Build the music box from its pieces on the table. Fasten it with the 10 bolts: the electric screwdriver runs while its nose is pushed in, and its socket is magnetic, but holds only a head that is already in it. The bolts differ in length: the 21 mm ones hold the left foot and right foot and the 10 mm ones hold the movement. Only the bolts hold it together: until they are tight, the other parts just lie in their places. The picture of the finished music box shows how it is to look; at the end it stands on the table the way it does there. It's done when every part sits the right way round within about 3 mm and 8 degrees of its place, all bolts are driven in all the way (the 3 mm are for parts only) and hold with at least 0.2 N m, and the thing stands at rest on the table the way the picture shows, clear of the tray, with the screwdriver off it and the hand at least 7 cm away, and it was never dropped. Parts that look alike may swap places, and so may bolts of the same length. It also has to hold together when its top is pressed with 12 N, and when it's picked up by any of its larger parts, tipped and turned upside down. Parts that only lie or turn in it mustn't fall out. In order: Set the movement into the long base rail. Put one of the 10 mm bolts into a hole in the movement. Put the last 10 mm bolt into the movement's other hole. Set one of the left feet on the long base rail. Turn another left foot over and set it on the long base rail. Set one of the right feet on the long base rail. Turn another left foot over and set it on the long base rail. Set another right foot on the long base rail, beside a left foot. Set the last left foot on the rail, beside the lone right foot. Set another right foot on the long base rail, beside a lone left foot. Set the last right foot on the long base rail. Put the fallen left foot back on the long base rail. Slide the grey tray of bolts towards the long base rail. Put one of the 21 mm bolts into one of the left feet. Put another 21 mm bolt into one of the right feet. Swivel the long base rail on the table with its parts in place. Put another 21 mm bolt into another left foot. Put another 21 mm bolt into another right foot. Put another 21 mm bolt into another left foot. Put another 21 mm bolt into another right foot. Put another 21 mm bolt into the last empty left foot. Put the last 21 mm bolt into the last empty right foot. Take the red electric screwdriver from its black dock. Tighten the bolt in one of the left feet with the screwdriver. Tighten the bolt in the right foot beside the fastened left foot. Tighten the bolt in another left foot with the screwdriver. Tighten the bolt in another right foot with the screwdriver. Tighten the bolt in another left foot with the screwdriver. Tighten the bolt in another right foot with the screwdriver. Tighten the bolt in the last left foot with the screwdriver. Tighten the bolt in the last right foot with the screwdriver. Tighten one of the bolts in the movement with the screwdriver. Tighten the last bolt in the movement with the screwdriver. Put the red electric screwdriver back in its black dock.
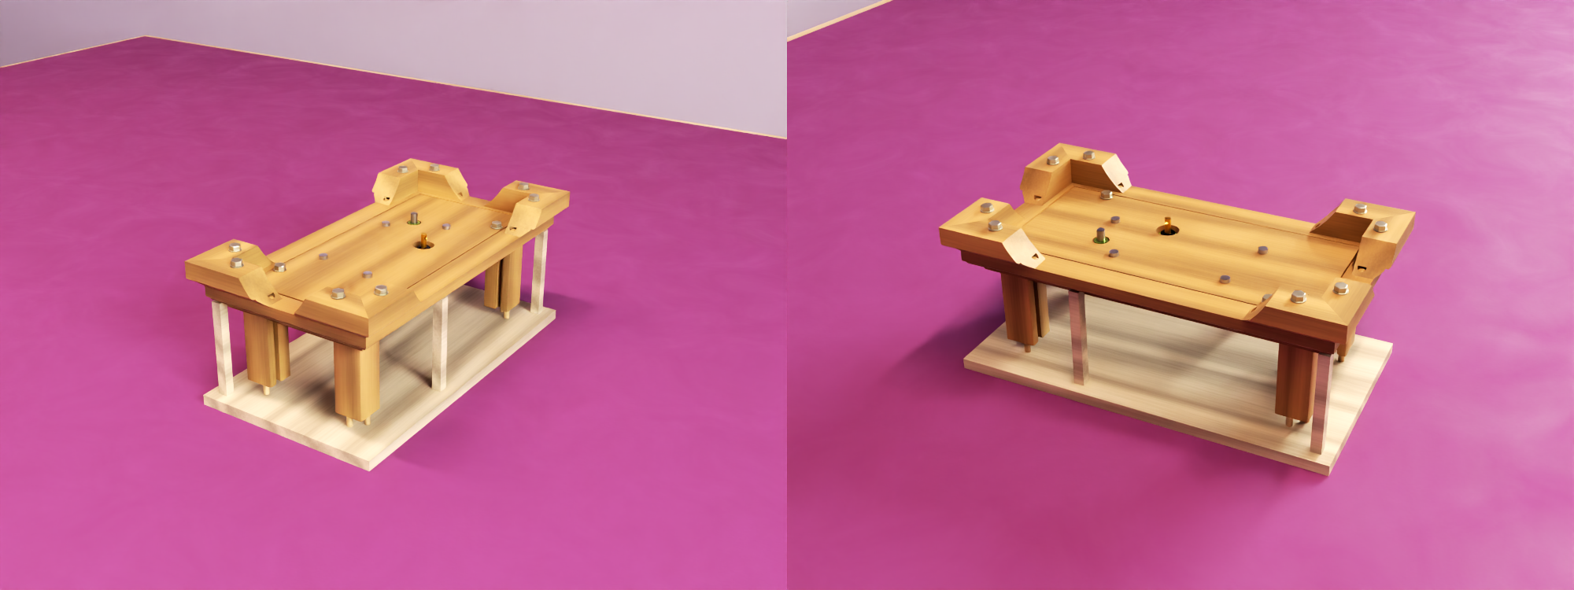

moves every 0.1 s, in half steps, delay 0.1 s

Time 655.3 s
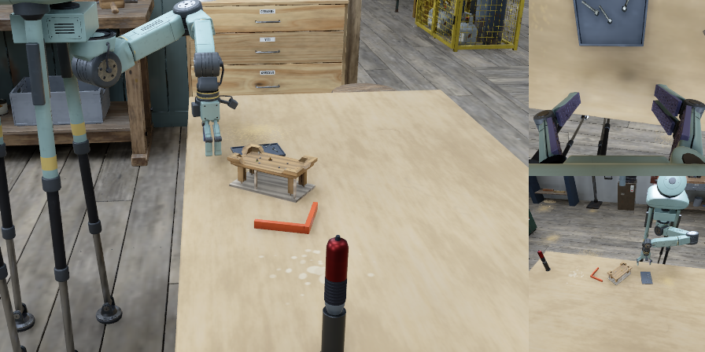C524 R452682701500600500523500403110e431604787

B465491500
B478494500
hold
hold
hold
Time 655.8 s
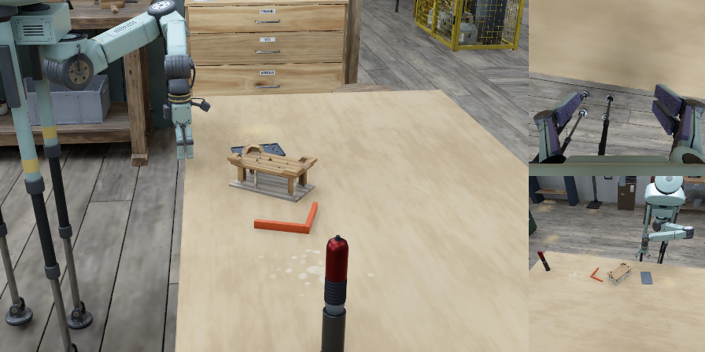C524 R439682697500600500523500403110e421604784

hold
hold
hold
hold
hold
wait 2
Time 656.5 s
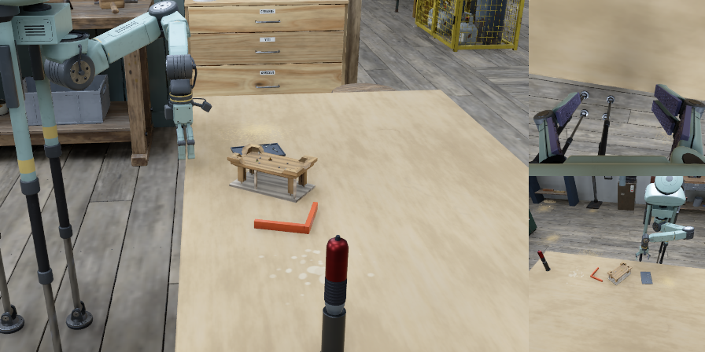C524 R440682697500600500523500403110e421604784

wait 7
R500500500500500500460
R508500502500494500460
R518498502500486500460
R537496507500468500460
R559496511500450500460
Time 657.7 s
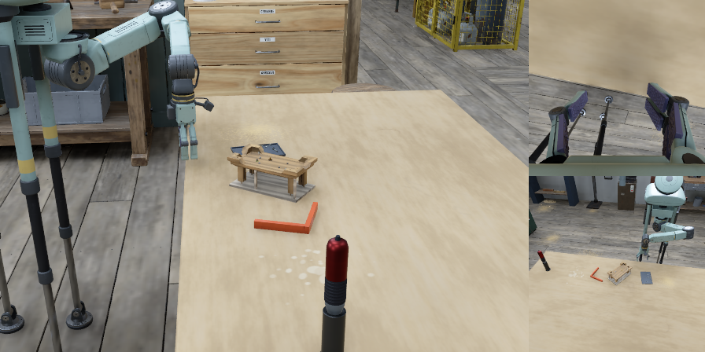C524 R444681698500600500534500406083e421604784

R577496515500438500460
R582496517500432500460
R586496518500428498460
R591498517500428498460
R591498517500430498464
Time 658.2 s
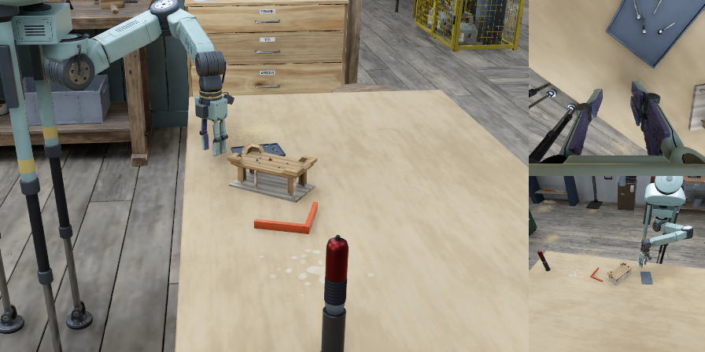C524 R465681702499600500582500443037e424602780

R587498516500430498500
R584496517500430498500
R586496518500428498500
R590496519500428498500
R593494515500430500500
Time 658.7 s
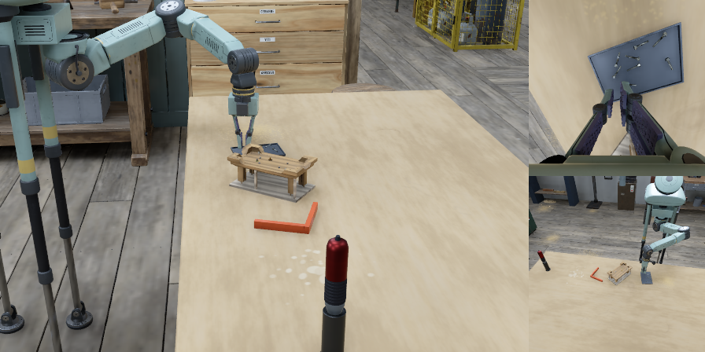C524 R488680706500600500600500504010e429602773

R593494517500432498500e529516460
R586498520500434498500
R570500518500446498500
R549498510500464498500
R526498504500480498500
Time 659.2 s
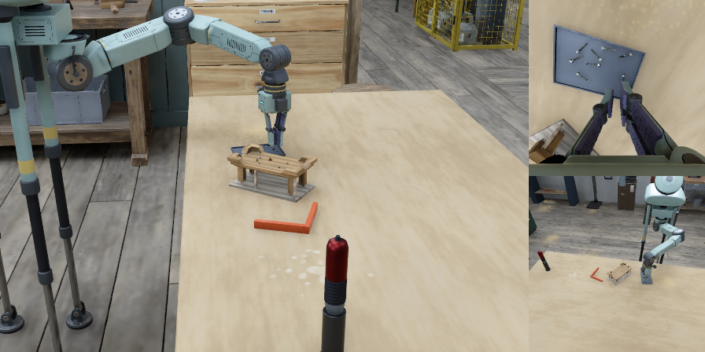C524 R508679710500600500585501553010e436606763

R510500501
hold
hold
hold
hold
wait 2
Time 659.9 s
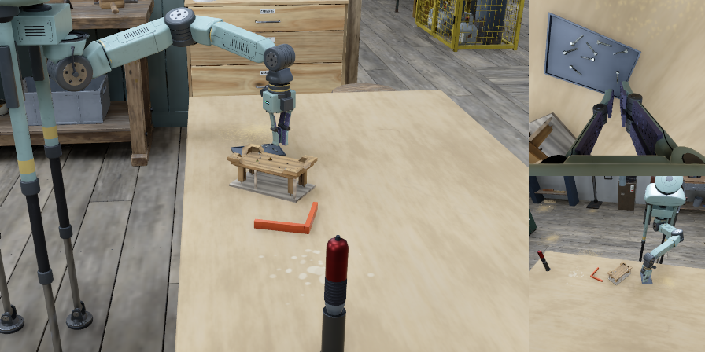C524 R509679710500600500583500556010e436606762

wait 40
R500502502
R494504509
R487508517
R483514527
R484518531
R485520527
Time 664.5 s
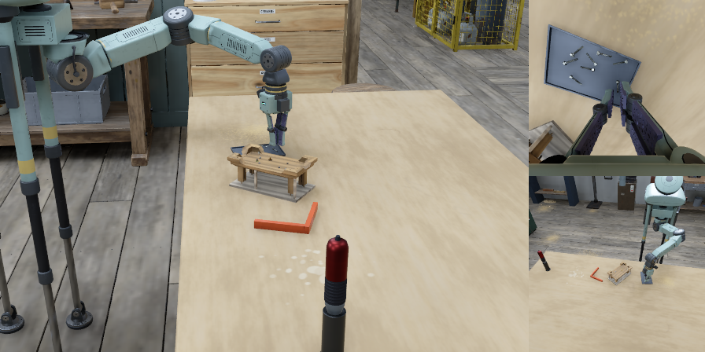C524 R506682715500600500583500556010e433606767

R487520519
R489516510500496500500
R493512502500490500500
R497506497500488500500
R497506497500488500500
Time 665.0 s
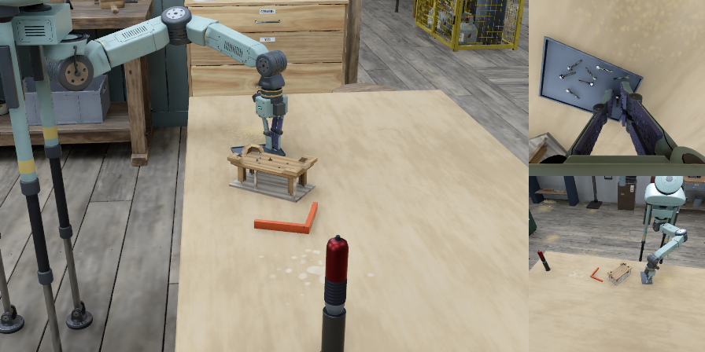C524 R504685718501600500580500560010e432607770

R498508500
R500508502
hold
R502504500500500500495
R502504500502500500495
R502504500500500500495
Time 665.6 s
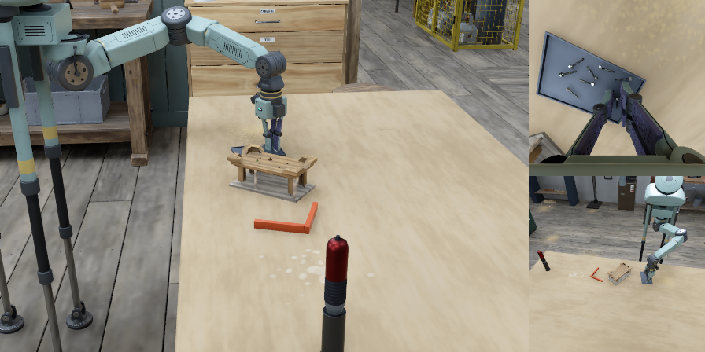C524 R504686718501600500578500563009e432607770

hold
hold
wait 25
R500500500
R498490500
R499476496501502502500
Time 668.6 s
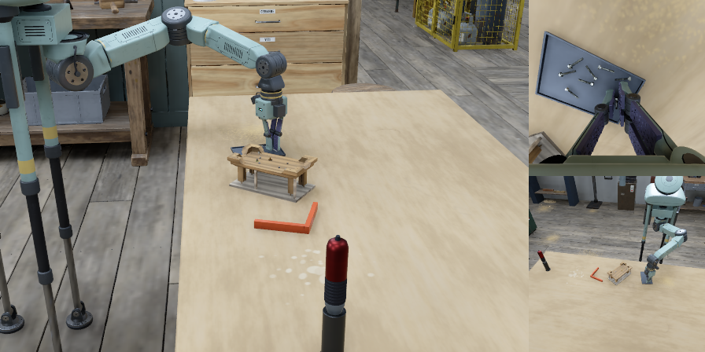C524 R504686718500600500578500563006e432607770

R502454478509512504500
R505438456518522509500
R507432438526530511500
R508432426530534514500
R509432422531536514500
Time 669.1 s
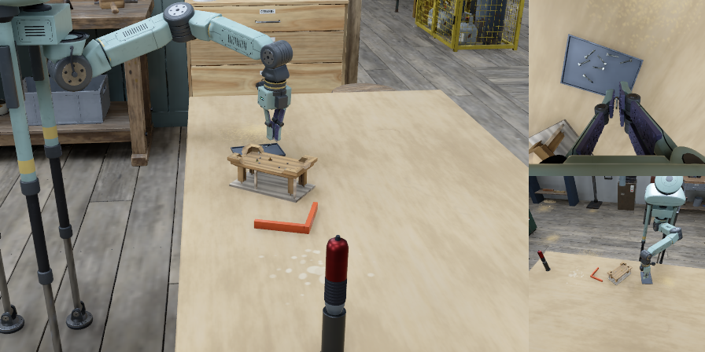C524 R505671706494598516589497546006e438601752

R511432422533538515500
R513438423536540511500
R512448419539542508500
R509464414542544504500
R509476407545546503500
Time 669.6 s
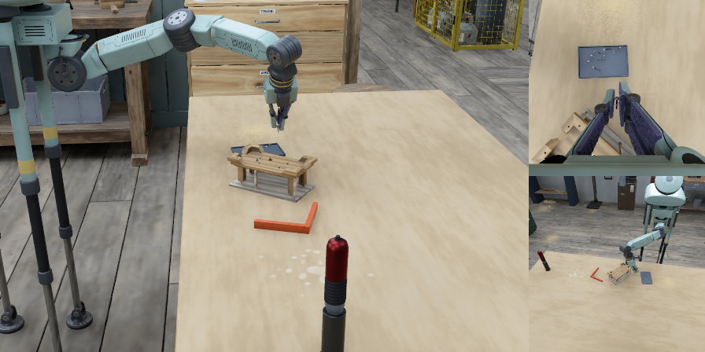C524 R508656685497587549599497510006e441601714

R508486401548548498500
R509494399547550493500
R511498400546550491500
R513500398545550487500
R517500401544550482500
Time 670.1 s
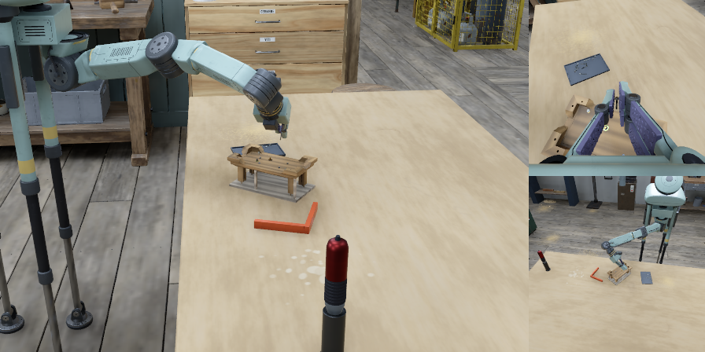C524 R510654659528560575594497467006e432612681

R517500401543552478500
R514502404539548477500e472532454
R512504410534544478500
R509508430527534484500e487530478
R507508454519524490500
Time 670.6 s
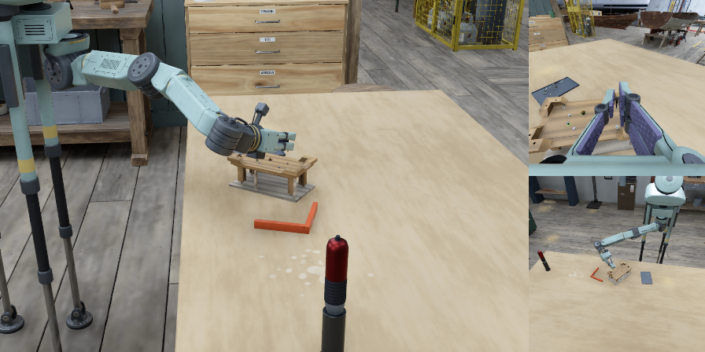C524 R512653636565528571574499433006e424620667

R507506481508512494500
R503506495503506497500
hold
hold
hold
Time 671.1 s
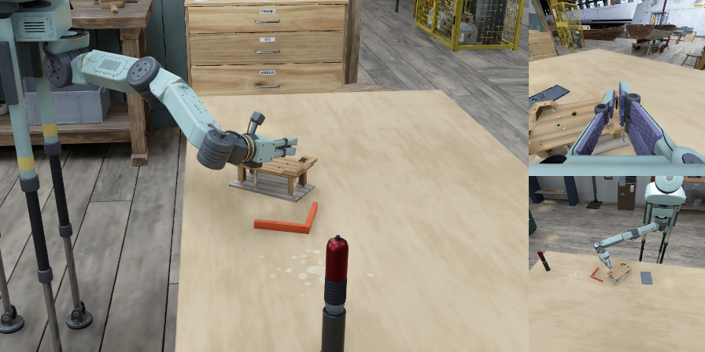C524 R513654634569523568570500429006e425621667

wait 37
R503500503
R512502509
R525502523
R539504541
R549510552
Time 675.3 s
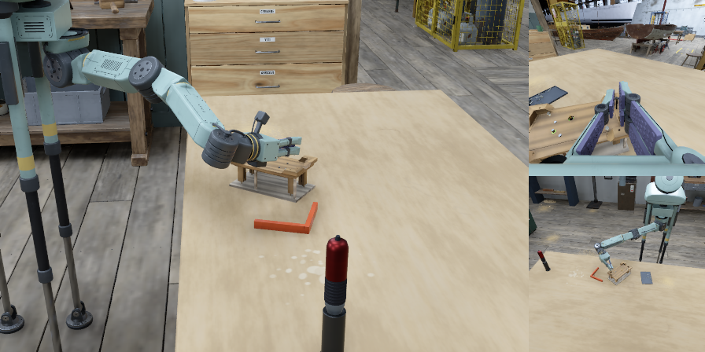C524 R518655638569523568570500429006e427621670

R551516552e528512538
R541522541
R523526524
R507522506
R500510498
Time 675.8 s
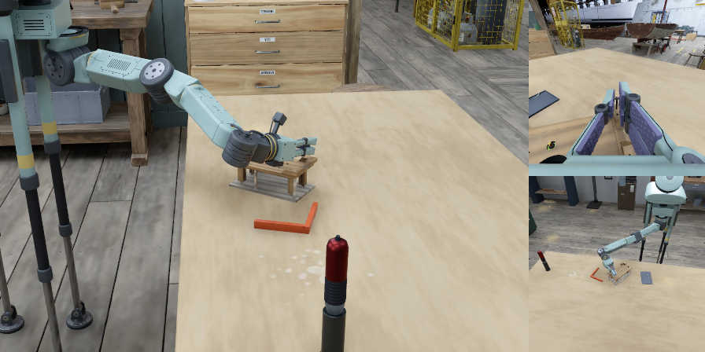C524 R526660647569523568570500429006e431625675

hold
hold
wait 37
R499504498
R497508497
R497510497
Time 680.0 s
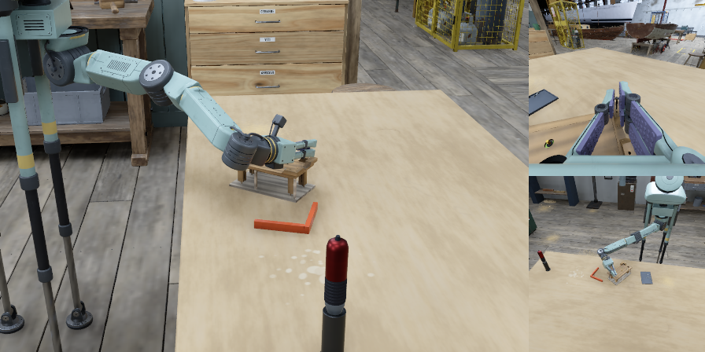C524 R526661646569523568570500429006e430626675

hold
R500504500
R502502500
R502504500
R502504500
